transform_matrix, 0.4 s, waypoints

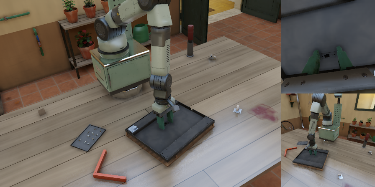R 414 9 38, 6 3 -100, 23 -97 -2, 47. Camera 1191 -469 869, -73 35 -58, 48 87 -9
matrix: 0.971 0.231 0.059 0.414 0.229 -0.973 0.035 0.009 0.065 -0.020 -0.998 0.038; gripper: 0.047

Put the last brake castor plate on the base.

matrix: 0.971 0.231 0.068 0.412 0.229 -0.973 0.036 -0.005 0.074 -0.020 -0.997 0.062
